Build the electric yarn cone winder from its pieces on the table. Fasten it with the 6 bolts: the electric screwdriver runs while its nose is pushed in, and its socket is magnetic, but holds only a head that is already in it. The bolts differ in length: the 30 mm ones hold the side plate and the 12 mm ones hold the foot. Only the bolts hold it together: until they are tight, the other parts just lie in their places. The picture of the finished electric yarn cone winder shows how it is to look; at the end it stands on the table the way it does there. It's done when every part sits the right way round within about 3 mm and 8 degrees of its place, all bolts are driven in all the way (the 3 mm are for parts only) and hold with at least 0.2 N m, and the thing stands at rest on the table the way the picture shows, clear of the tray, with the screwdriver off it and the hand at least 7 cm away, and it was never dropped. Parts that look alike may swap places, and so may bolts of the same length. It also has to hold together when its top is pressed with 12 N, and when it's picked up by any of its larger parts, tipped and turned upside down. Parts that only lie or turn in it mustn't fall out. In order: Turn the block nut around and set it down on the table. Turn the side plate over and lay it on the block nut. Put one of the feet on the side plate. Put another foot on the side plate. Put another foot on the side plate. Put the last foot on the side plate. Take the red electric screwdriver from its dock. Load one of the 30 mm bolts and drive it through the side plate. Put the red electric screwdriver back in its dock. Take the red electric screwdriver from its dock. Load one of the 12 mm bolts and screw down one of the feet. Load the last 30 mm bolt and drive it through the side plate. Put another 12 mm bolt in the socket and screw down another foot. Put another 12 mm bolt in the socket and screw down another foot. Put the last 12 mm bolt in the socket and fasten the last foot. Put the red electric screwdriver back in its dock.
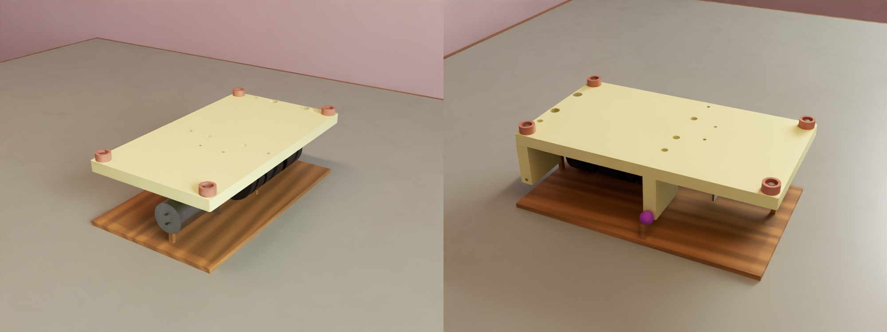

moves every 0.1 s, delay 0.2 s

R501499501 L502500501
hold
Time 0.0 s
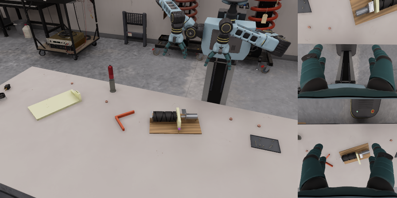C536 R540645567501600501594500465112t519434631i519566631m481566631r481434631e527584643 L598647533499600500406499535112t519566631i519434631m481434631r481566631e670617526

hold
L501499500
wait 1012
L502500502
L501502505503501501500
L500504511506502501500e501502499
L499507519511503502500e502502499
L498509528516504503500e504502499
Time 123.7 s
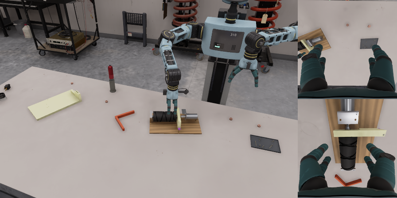C536 R533705510501600500498500400090t519447631i519553631m481553631r481447631e528629584 L624653499500600500594500465112t519566631i519434631m481434631r481566631e694598531

R501521500e506509494
R501527500499500500500
R501529500
R501528500
R501526501
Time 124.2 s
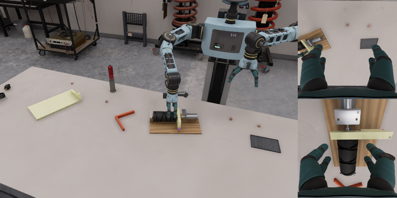C536 R533713509501600500498500400090t519447631i519553631m481553631r481447631e529632582 L624653499500600500594500465112t519566631i519434631m481434631r481566631e694599531

R501524501
R502520501
R501515501
R501509501
hold
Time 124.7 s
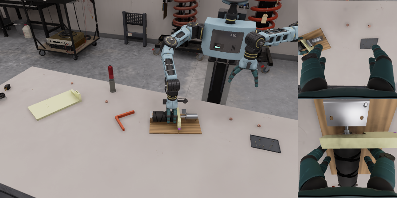C536 R533722509501600500498500400090t519447631i519553631m481553631r481447631e531638580 L624653499500600500594500465112t519566631i519434631m481434631r481566631e694599531

hold
Rt500505500i500496500m500496500r500504500
hold
hold
Rt500505500i500493500m500493500r500507500
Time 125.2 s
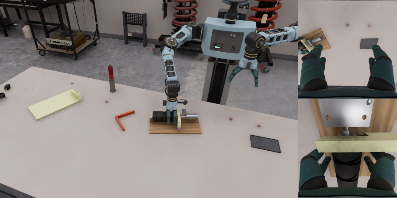C536 R533724509501600500498500400084t519450631i519551631m481551631r481449631e532639580 L624653499500600500594500465112t519566631i519434631m481434631r481566631e694599531

Rt500511500i500483500m500483500r500517500
Rt500519499i500471498m500471498r500529498
Rt500527496i500461492m500461492r500539492
Rt500497500i500505499m500505499r500496499
Rt500494500i500508499m500507499r500494499
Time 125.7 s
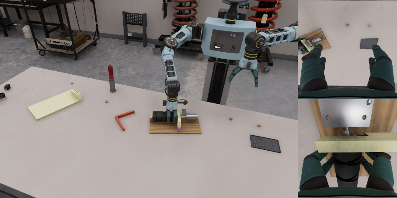C536 R533724509501600500498500400056t518463631i519535632m481536632r481463632e532639580 L624653499500600500594500465112t519566631i519434631m481434631r481566631e694599531

Rt500493500i500509499m500508499r500493499
Ri500507499
Rt500499500i500502500m500501500r500499500
Rt500505500i500494500m500494500r500505500
hold
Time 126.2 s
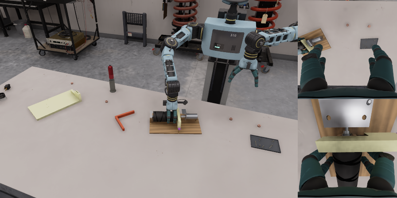C536 R533724509501600499498500400071t518457631i519544630m481543631r481457631e532639580 L624653499500600500594500465112t519566631i519434631m481434631r481566631e694599531

Rt500505500r500506500
Rt500506500i500491500m500491500r500509500
Rt500513499i500481498m500481498r500520498
Rt500517497i500475495m500474495r500526495
Rt500517497i500475495m500474495r500526495
Rt500523495i500466490m500465490r500536490
Ri500465490m500464489r500537489
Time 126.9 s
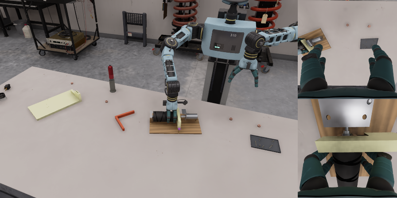C536 R533724509501600499498499400057t518463631i519536631m481537631r481463631e532639580 L624653499500600500594500465112t519566631i519434631m481434631r481566631e694599531

Rm500464489
Ri500465489m500464489
hold
R501496501
R501494501
R500492501
R500489501
R501484501
R501480501t501522495
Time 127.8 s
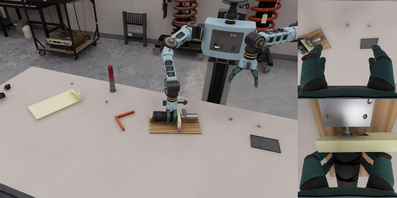C536 R533724509501600499499499400055t518464630i519536631m481536631r481463631e531638581 L624653499501600501594500465112t519566631i519434631m481434631r481566631e694599531

R501477501
R501469501
R501469501
R502472501e500488499
R502480502 Le497502498
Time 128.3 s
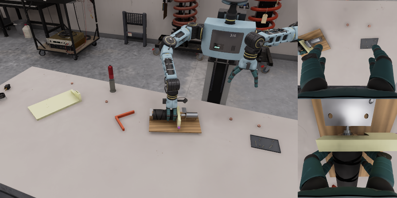C536 R533718509501600500498500400055t518465630i519536631m481536631r481463631e530635582 L623653499501600501594500465112t519566631i519434631m481434631r481566631e694599531

Re502495498
Re503498497
Re504497496
Re504498496
Re504498496
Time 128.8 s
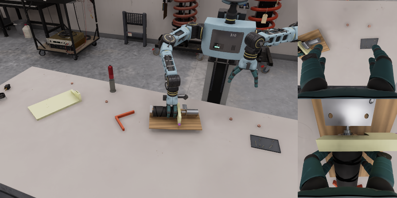C536 R533714509501600500498500400055t518465630i519536631m481536631r481463631e529633582 L623653499501600501594500465112t519566631i519434631m481434631r481566631e694599531

Re504498496
R501492501e504498497
Le497502499
Re503499497
Re503499497
Re503497497
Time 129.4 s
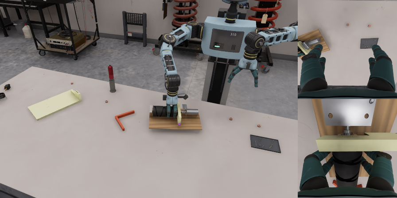C536 R533714509501600500498500400055t518465630i519536631m481536631r481463631e529634582 L624653499501600501594500465112t519566631i519434631m481434631r481566631e694599531

Re503497497
Le497502499
R502493502e503498497
Le496506500
Re503497497
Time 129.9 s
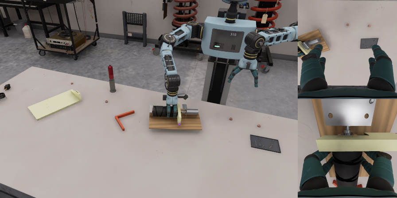C536 R533714509501600500498500400055t518465630i519536631m481536631r481463631e529634582 L624653499501600501594500465112t519566631i519434631m481434631r481566631e694599531

Re503498497
Re503497497
Re504497497
Re503498497
Le496502499
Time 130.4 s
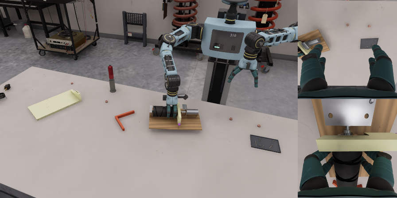C536 R533714509501600500498500400055t518465630i519536631m481536631r481463631e529633582 L623653499501600501594500465112t519566631i519434631m481434631r481566631e694599531

Re503498497
Re503498497
Re503496496
Re504496496
Re504496496
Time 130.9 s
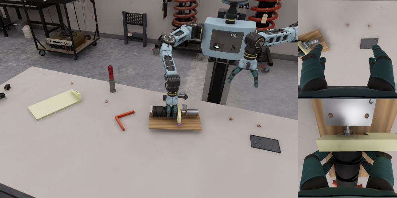C536 R533714509501600500498500400055t518465630i519536631m481536631r481463631e529634582 L623653499501600501594500465112t519566631i519434631m481434631r481566631e694599531

Re504497496
Re504497497
Re504497497
Re503497497
Le497501499
Re503497497
Le496505500
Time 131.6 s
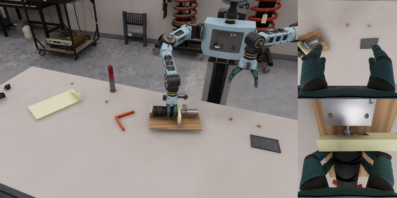C536 R533714509501600500498500400055t518465630i519536631m481536631r481463631e529633582 L623653499501600500594500465112t519566631i519434631m481434631r481566631e694598531

Re503497497
Re503498497
Re503497497
Re503497497
Le497502499
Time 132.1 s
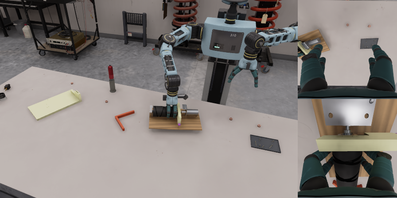C536 R533714509501600500498500400055t518465630i519536631m481536631r481463631e529633582 L623653499501600501594500465112t519566631i519434631m481434631r481566631e694599531

Re503498497
Re503499497
Re503497497
Re503497497
Le496502499
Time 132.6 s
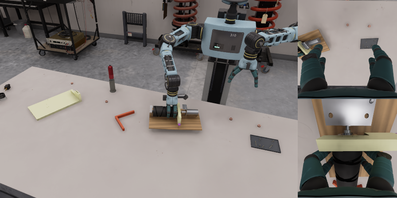C536 R533714509501600500498500400055t518465630i519536631m481536631r481463631e529633582 L623653499501600501594500465112t519566631i519434631m481434631r481566631e694599531

Re503498497
Re503499497
Re503497497
Re503497497
Le496501500
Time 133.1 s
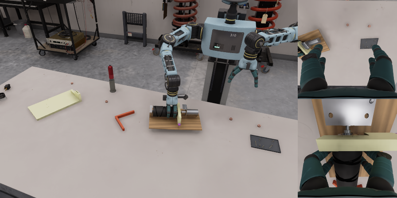C536 R533714509501600500498500400055t518465630i519536631m481536631r481463631e529633582 L623653499501600501594500465112t519566631i519434631m481434631r481566631e694599531

Re503498497
Re503499497
Re503496497
Le497502499
Re503498497
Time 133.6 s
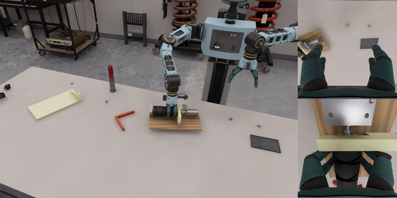C536 R533714509501600500498500400055t518465630i519536631m481536631r481463631e529633582 L623653499501600501594500465112t519566631i519434631m481434631r481566631e694599531

Re503499497
Rt500522495e503497497
Re503497497
Le497502499
Re503498497
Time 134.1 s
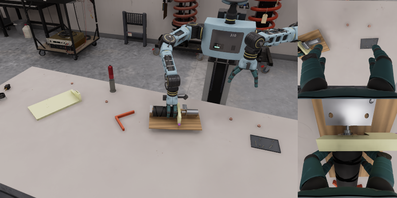C536 R533714509501600500498500400055t518465630i519536631m481536631r481463631e529633582 L623653499501600501594500465112t519566631i519434631m481434631r481566631e694599531

Re503499497
Re503497497
Re503497497
Le496502499
Re503498497
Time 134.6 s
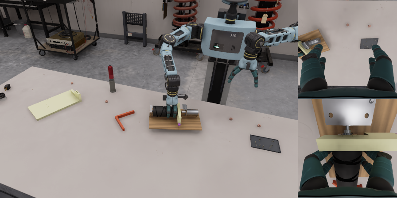C536 R533714509501600500498500400055t518465630i519536631m481536631r481463631e529633582 L623653499501600501594500465112t519566631i519434631m481434631r481566631e694599531

Re503499497
Re503496497
Le496502500
Re503498497
Re503499497
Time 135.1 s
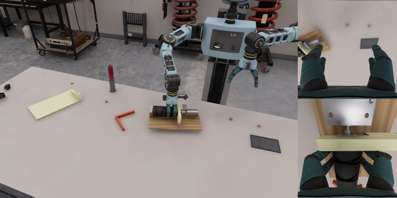C536 R533714509501600500498500400055t518465630i519536631m481536631r481463631e529633582 L623653499501600500594500465112t519566631i519434631m481434631r481566631e694598531

Re503497497
Re503497497
Le496502499
Re503498497
Re503499497
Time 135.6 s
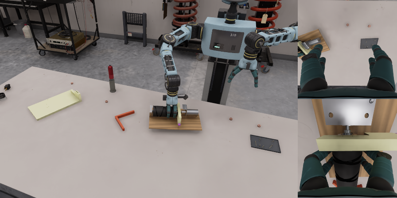C536 R533714509501600500498500400055t518465630i519536631m481536631r481463631e529633582 L623653499501600500594500465112t519566631i519434631m481434631r481566631e694598531

Re503497497
Re503497497
Le496501500
Re503498497
Re503499497
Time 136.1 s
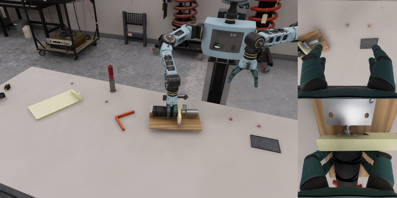C536 R533714509501600500498500400055t518465630i519536631m481536631r481463631e529633582 L623653499501600500594500465112t519566631i519434631m481434631r481566631e694598531

Re503496497
Le497502499
Re503498497
Re503499497
Re503497497
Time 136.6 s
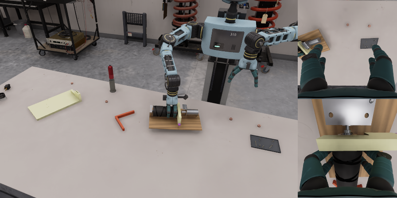C536 R533714509501600500498500400055t518465630i519536631m481536631r481463631e529634582 L624653499501600501594500465112t519566631i519434631m481434631r481566631e694599531

Re503497497
Le497502499
Re503498497
Re503499497
Re503497497
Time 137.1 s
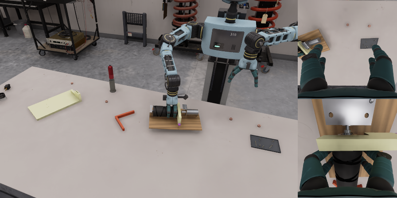C536 R533714509501600500498500400055t518465630i519536631m481536631r481463631e529634582 L624653499501600501594500465112t519566631i519434631m481434631r481566631e694599531

Re503497497
Le496502499
Re503498497
Re503499497
Re503496497
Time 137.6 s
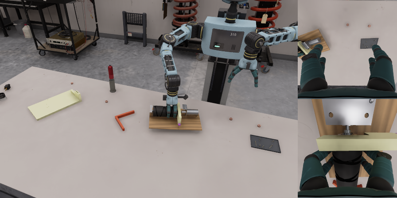C536 R533714509501600500498500400055t518465630i519536631m481536631r481463631e529634582 L624653499501600501594500465112t519566631i519434631m481434631r481566631e694599531

Le496502500
Re503498497
Re503499497
Re503497497
Re503497497
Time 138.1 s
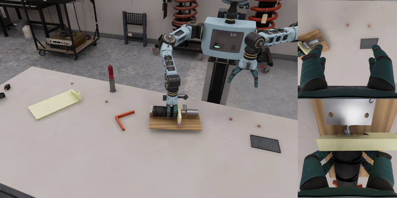C536 R533714509501600500498500400055t518465630i519536631m481536631r481463631e529633582 L624653499501600501594500465112t519566631i519434631m481434631r481566631e694599531

Le496502499
Re503498497
Re503499497
Re503497497
Re503497497
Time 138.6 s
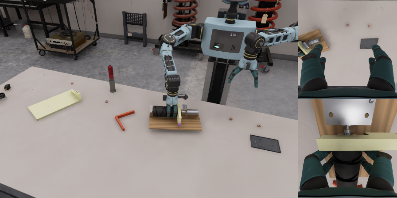C536 R533714509501600500498500400055t518465630i519536631m481536631r481463631e529634582 L623653499501600501594500465112t519566631i519434631m481434631r481566631e694599531

Le496501500
Re503498497
Re503499497
Re503496497
Le497502499
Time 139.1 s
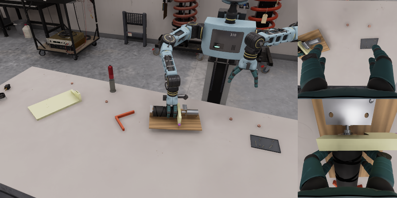C536 R533714509501600500498500400055t518465630i519536631m481536631r481463631e529634582 L623653499501600501594500465112t519566631i519434631m481434631r481566631e694599531

Re503498497
R502493503498497500500e502499498
R504491504498492500500 Le496503500
R506490506499486500500e499495500
R507490509499478500500 Le496506500
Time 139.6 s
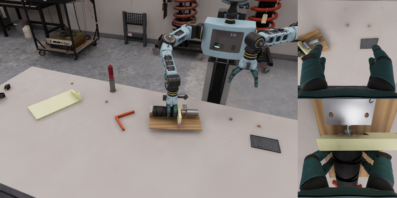C536 R533714509501600500501500400055t518465630i519536631m481536631r481463631e529633582 L623653499501600500594500465112t519566631i519434631m481434631r481566631e694598531

R508488509499473500500e498493502
R509489510499469500500 Le496506500
R509488510499468500500e498493502
R509490511499467500500 Le496506500
R509489510499467500500e498494502
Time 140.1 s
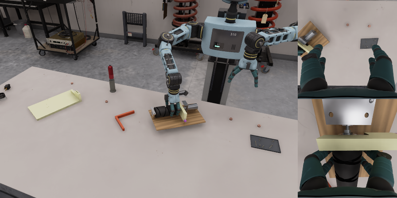C536 R536712512501600500536499407055t518465630i519536631m481536631r481463631e526632585 L624653499501600501594500465112t519566631i519434631m481434631r481566631e694598531

R509491511499468500500 Le496506500
R509490510499468500500e498495502
R509492511500468500500 Le496506500
R510491510500467500500e499495501
R510493511500467500500 Le496506500
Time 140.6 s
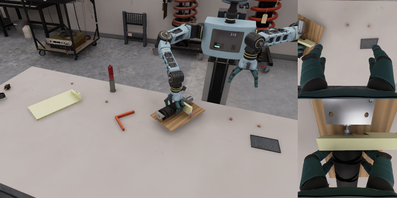C536 R539711515501600500573499432054t518465630i519536631m481536631r481463631e524630588 L623653499501600501594500465112t519566631i519434631m481434631r481566631e694598531

R509492511500468500500e499496501
R509494511500468500500
R510492510500468499500
R510493510500468499500e499498501
R510493510500468499500 Le497501499
